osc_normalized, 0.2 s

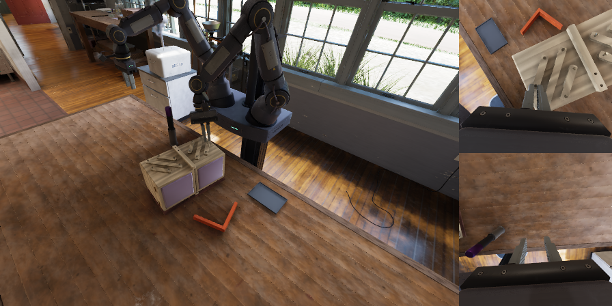R 452 -400 291, 0 0 -100, 0 -100 0, 36. L 406 88 190, 17 34 -93, 78 -62 -9, 6. Base. Camera 900 605 725, -59 -47 -65, -65 76 5

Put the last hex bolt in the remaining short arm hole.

[0.000, 0.000, 0.000, 0.000, 0.000, 0.000, 0.35, -0.001, 0.000, -0.007, 0.000, 0.000, 0.000, 1.00, 0.000, 0.000, 0.000]
